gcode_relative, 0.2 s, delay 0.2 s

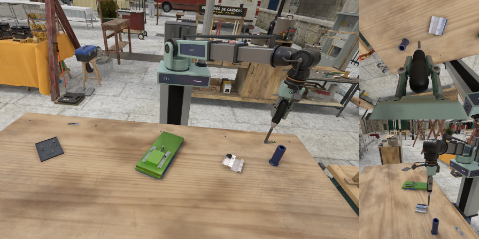R 630 435 307, -1 -1 -100, -27 -96 2, 32. Base. Camera 1270 -1 686, -82 3 -57, -1 100 8

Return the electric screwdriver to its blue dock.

G91 G1 X-2.3 Y25.5 Z-6.0 A0.0 B0.0 C0.0 S21.9
